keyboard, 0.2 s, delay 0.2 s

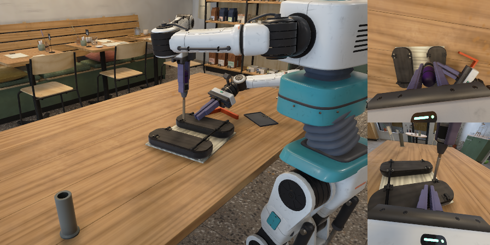R 65 506 1226, -75 44 -49, -55 0 84, 7. L 1 373 1206, -1 100 0, 43 0 90, 32. Base. Camera 565, 0 40 92, 100 0 0

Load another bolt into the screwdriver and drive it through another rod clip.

L> x32
